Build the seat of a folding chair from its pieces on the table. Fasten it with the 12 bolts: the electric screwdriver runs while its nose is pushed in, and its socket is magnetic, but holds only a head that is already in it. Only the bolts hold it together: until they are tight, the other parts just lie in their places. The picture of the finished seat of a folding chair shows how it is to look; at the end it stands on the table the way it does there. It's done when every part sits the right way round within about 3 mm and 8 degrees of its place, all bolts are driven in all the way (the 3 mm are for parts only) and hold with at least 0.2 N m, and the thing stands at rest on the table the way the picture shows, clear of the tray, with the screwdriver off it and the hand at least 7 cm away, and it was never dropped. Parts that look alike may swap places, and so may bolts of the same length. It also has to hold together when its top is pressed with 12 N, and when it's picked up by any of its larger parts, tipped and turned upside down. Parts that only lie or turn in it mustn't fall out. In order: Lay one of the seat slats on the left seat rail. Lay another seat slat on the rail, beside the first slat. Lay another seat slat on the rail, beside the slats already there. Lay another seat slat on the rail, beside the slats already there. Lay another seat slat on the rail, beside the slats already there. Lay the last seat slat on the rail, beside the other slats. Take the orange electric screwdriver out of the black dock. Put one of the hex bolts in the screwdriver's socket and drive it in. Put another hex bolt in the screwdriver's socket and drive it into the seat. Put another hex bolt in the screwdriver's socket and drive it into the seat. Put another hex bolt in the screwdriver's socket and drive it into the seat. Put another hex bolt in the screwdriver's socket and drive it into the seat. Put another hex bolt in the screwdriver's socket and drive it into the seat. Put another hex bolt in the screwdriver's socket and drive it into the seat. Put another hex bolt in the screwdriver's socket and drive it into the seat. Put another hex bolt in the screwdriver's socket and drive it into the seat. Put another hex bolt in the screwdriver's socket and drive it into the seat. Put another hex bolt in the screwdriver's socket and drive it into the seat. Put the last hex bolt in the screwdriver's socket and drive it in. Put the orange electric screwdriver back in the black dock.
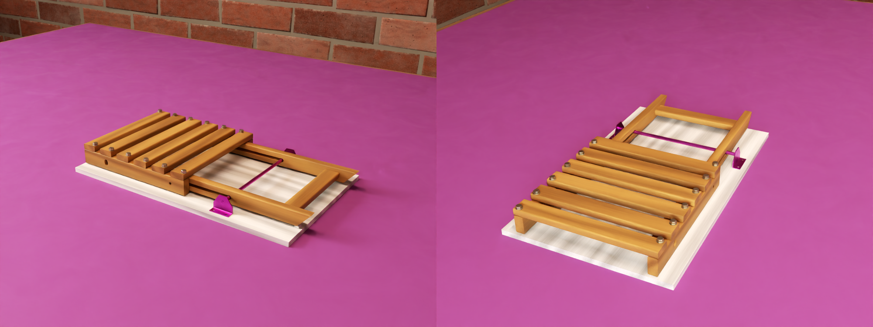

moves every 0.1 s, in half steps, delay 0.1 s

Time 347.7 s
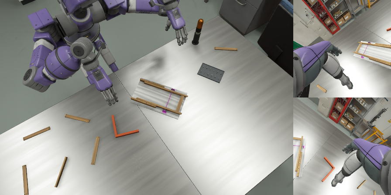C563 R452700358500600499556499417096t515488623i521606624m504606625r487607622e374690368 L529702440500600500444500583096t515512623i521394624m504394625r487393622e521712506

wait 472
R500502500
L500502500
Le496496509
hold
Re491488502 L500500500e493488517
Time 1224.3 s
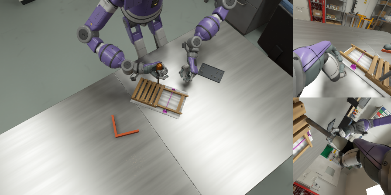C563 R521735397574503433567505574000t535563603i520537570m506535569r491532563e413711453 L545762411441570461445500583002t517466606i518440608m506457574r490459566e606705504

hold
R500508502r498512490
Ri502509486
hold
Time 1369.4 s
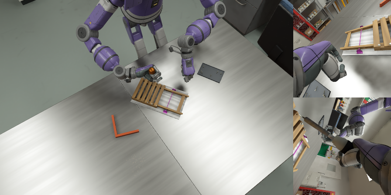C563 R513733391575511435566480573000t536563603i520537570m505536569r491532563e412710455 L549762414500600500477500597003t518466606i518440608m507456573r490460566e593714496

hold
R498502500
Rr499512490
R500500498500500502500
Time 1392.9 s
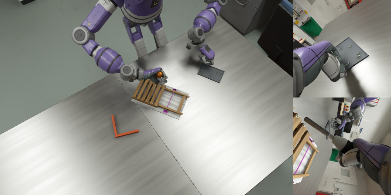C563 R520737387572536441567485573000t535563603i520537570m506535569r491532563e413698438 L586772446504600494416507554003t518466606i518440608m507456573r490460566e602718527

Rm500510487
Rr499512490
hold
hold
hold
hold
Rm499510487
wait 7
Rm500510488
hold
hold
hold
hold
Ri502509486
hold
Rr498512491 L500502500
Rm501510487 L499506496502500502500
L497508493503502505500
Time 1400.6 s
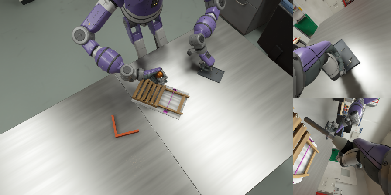C563 R520737387572536441567485573000t535563603i520537570m506535569r491532563e413698438 L584776437499600496417501556000t518459606i519446608m507456568r490459561e598720520

L503490507t500507501i499494500m500500502r500501503
L506486511m500501504r500501504
Rm500510487 L508486512t500504500
L504488509i500498500m499500502r500500502
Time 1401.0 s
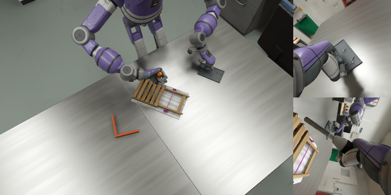C563 R520737388572536441567485573000t535563603i520537570m506535569r491532563e413698438 L585774439499600496417501556002t518466606i518441608m507457572r490460565e600719522

L503494505m499500502
hold
Lm500499502
Lm500499501
Rm499510487
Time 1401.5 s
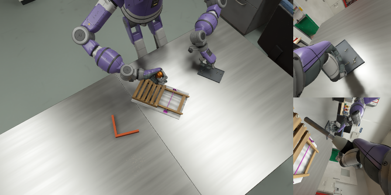C563 R520737387572536441567485573000t535563603i520537570m505535569r491532563e413698438 L586773440499600496417501556003t518466606i518439608m506456574r490460566e600718522

hold
hold
L500498500
hold
hold
hold
Rm500510487
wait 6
Rm501510487
hold
hold
hold
Rr499512489
hold
Rm500510487
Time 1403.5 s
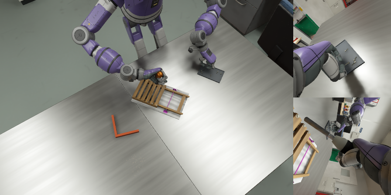C563 R520737387572536441567485573000t535563603i520536570m505535569r491532563e413698438 L586773439499600496417501556003t518466606i518439608m506456574r490460566e600718522

hold
Rr499512490
hold
hold
hold
Rm499510488
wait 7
Rm500510487
hold
hold
hold
hold
hold
Rr499512491
hold
Rm501510487
hold
hold
hold
hold
hold
hold
Rm500509487r498512490
hold
L500502500
L498504498500504500500i500501500
L497506495502508502500i499500500
Rm499510487r499512490 L497508493502510502500t500498499i500502499m500500499
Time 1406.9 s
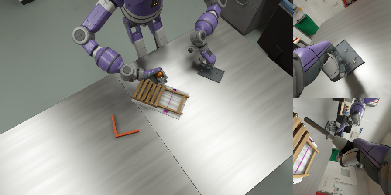C563 R520737387572536441567485573000t535563603i520536570m506535569r490532563e413698438 L585773439499600496418501557003t518466606i518440608m506456574r490460566e600718522

L497510493502508502500t501495498i501505498m500500497r500500497
L497510495500506500500t501494497i501506497m500500497
L499510496500504500500m500500497r500500497
L500510498t499504502i499497502m500500502r500500503
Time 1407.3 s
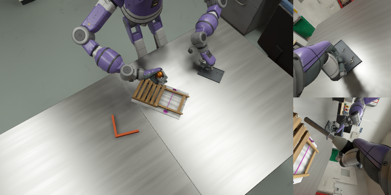C563 R520737387572536441567485573000t535563603i520536570m505535569r491532563e413698438 L585776438498600497421500562000t518460603i519445605m506457570r490460563e600718522

L500510500500502500500m500500502
Rm500510487 L500512500m500500502e502498498
L500512498m500500502
L500500500
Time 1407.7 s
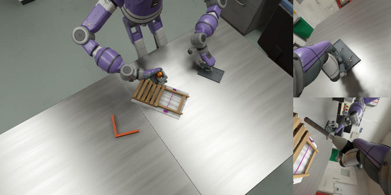C563 R520737388572536441567485573000t535563603i520536570m505535569r491532563e413698438 L585777438498600497422500562001t517465606i518442607m506457572r490460566e600718522

hold
hold
Li500499501
Rm501510487 L500500502
hold
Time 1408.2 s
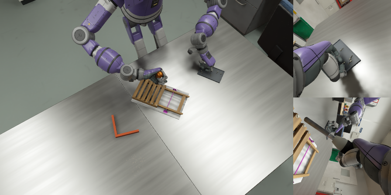C563 R520737387572536441567485573000t535563603i520537570m506535569r491532563e413698438 L585777438498600497422500562002t517466606i518441608m506457574r490460566e600718522

hold
Rr499512490 L502502500
L502504498
L505506497498500498500i499499501
hold
Rm500510487 Lt500498500i499500501
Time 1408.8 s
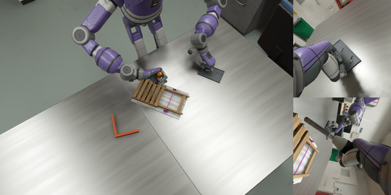C563 R520737388572536441567485573000t535563603i520537570m506535569r491532563e413698438 L585777437499600496422501562001t517466606i518442607m506457574r490460566e600718522

Li500501500r500500499
Lt501496498i501504498m500500497r500500497
Lt501494498i501505498
Lt501495498m500500497r500500497
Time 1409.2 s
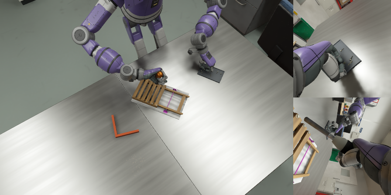C563 R520737388572536441567485573000t535563603i520537570m506535569r491532563e413698438 L585777437499600497422501562000t518462605i519445606m506457572r490460564e600718522

Li500503499m500500497r500500497
Rm499510487 Lt500499500i500501501m500500497
L502504500t500497499i500502500m500500497r500500497
Lm500500497r500499497
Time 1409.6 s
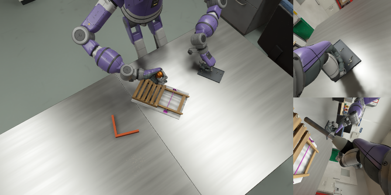C563 R520737388572536441567485573000t535563603i520537570m505535569r491532563e413698438 L585777437499600497422501562000t518461605i519447606m506457568r490460560e600718522

L500506500t501495498i501503499m500500497
Lm500500497r500499498
Lr500499498
L500504500i500504498m500499498
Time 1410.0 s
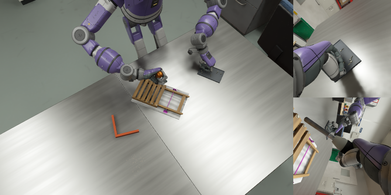C563 R520737388572536441567485573000t535563603i520536570m505535569r491532563e413698438 L585777437499600496422501562000t518460605i520447606m506457564r490458557e600718522

Rm500510487 Lr500499499
Lm500499499r500499499
Lm500499499
hold
Le402578546
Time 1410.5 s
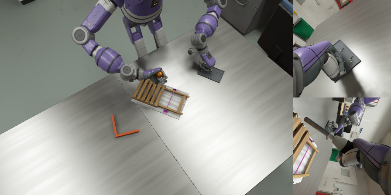C563 R520737388572536441567485573000t535563603i520537570m505535569r491532563e413698438 L585777437499600496422501562000t518460605i519447606m506455563r490457556e600718522

Ri502509486 L500502502t501495498i501505498
L504498511t500495498
L507486505i501506497
Rm501510487 L502476498t500494498
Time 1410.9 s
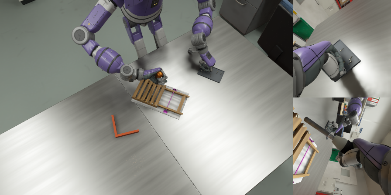C563 R520737388572536441567485573000t535563603i520536570m505535569r491532563e413698438 L585777437498600497422501562000t518460605i519447607m506455562r490457556e588728527

L500474498
L500482500
L500492500
hold
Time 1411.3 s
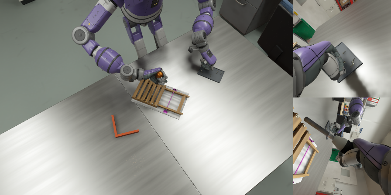C563 R520737388572536441567485573000t535563603i520537570m506535569r491532563e413698438 L585772437499600496422501562000t518459605i519447607m506455562r490457556e589727527

hold
Rm500510487
hold
Ri501509486
hold
Rm499510487 Li501507496
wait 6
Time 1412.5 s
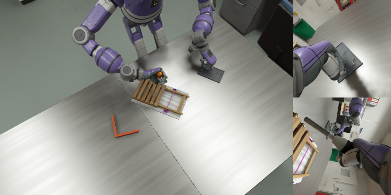C563 R520737387572536441567485573000t535563603i520537570m505536569r491532563e413698438 L585772437499600497422501562000t518459606i519447607m506455562r490457556e589727527

hold
hold
Rm500510488
Lt500495497
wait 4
R500496500m501509487 L500496500i501507495
R502486502 L498486500
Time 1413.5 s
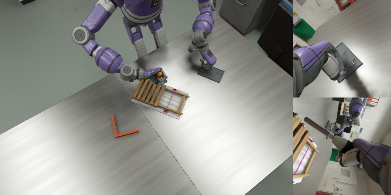C563 R520737387572536441567485573000t535563603i520537570m506535569r491532563e413698438 L585772437499600497422501562000t518460605i519447607m506455562r490457556e589727527

R504476503500500498500 L498472498500500502500
R506468501500500492500 L494458497497502504500
R510462500501498486500 L489448492494504509500
R518454499500498480500 L477444483488508520500e515490499
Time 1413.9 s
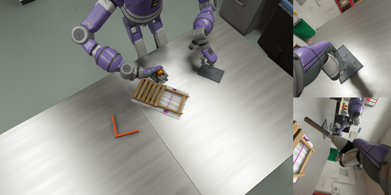C563 R521731388574532441566482573000t535563603i520537570m506535569r491532563e413698438 L584764436496600495423500563000t518460605i519447607m506455562r490457556e590727526

R523452498497496475500m500510487 L465446471480512531500
R527454497497496471500 L453458460474516542500
R529456495498496469500 L440468454470520549500t500495498
R535456497498496467500 L432474448467524555500
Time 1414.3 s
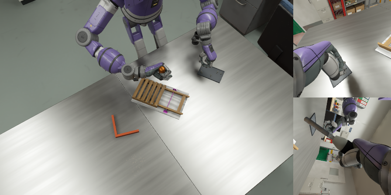C563 R527721387580515443559471575000t535563603i520537570m506535569r491532563e418706440 L574755428468593481431491572000t518460605i519447607m506455562r490457556e591726527

R537460499496498467500 L431480446465524556500
R537462499496498467500 L432490448465522556500e491506502
R535464500498496467500m499510487 L436498451465522554500
R533470500498496469500 L442502452468520549500
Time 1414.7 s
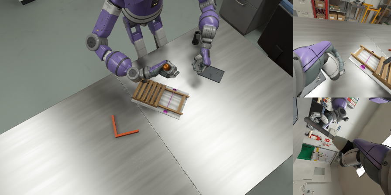C563 R535712387583494445549460577000t535563603i520536570m506535569r491532563e428717443 L558751417432567470449486585000t517459605i519447607m506455562r490457556e589727527

R532478502497498471500 L449504456471516543500
R530490504498498477500 L460504466478512532500
R527500507499498484500 L474504479486506522500
R523510508 L488500490494502511500
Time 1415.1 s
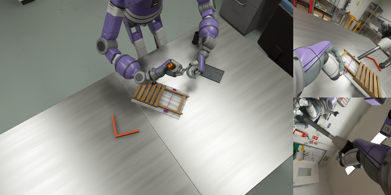C563 R541709388582478446540454579000t535563603i520536570m505535569r491532563e439725444 L549751410416543469460489591000t517459605i519447607m506455562r490457556e587728522

R519518510501500496500
R515518509
R509516506m500510487
R506510503
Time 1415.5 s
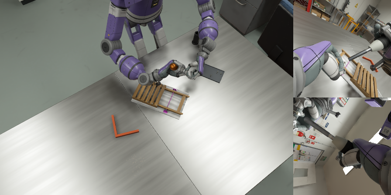C563 R544713389581476446538453579000t535563603i520536570m505535569r491532563e443727446 L548751410415542468461489591000t517459605i519447607m506455562r490457556e587728522

hold
R502500500 Li502507495
hold
hold
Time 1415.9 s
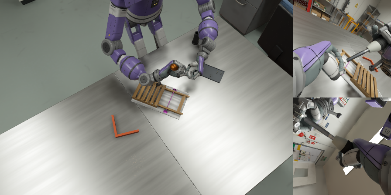C563 R544713389581476446539453579000t535563603i520536570m505535569r491532563e444727446 L548751410415542468461489591000t517460606i522448607m506455562r490457556e587728522

Lt501494497i499507495
Lt502493496i499504498
Li499505498
Rm501510487
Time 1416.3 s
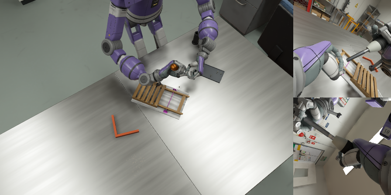C563 R544713389581476446539453579000t535563603i520536570m505535569r491532563e444727446 L548751410415542468461489591000t517458605i520449607m506455562r490457556e587728522

hold
Lt502493496i501506497
hold
hold
